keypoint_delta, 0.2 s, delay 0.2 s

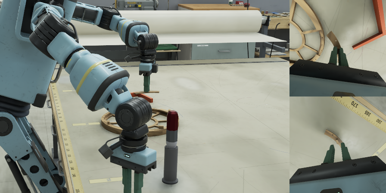R -19 562 1071, 0 100 1, -81 0 59, 22. L 20 535 1972, 0 100 1, 22 -1 98, 7. Base. Camera 620, 1 28 96, 100 -2 0

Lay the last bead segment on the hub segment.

R500509498500500498500500498 L502517446509499489495500510
